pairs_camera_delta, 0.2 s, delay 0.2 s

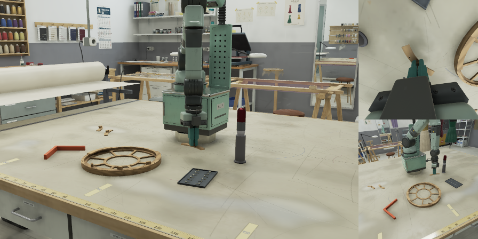R 56 91 1427, 0 98 21, -96 6 -27, 7. Camera 465, 0 -98 -22

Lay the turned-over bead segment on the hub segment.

position x=-93 y=-21 z=+9 rotation rx=+0.1 ry=-1.8 rz=-0.5 grip=-7
